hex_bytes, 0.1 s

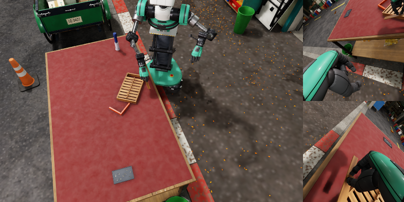R -72 1475 1233, 2 100 -6, 29 -7 -95, 0, tips 16 37 125, 16 55 126, 6 44 65, -10 42 57, -21 41 52. L 331 1318 1314, -1 100 0, 46 0 89, 14, tips 15 -26 124, 15 -67 126, 6 -43 75, -10 -40 66, -21 -39 59. Base. Camera 1579, -1 83 56, 100 2 0

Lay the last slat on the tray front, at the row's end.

7D97A67FC80080976EFF6800800800800800800800800800800800800800800800800800800800800800DA0800800800800800800800800800800800800800800800800800800
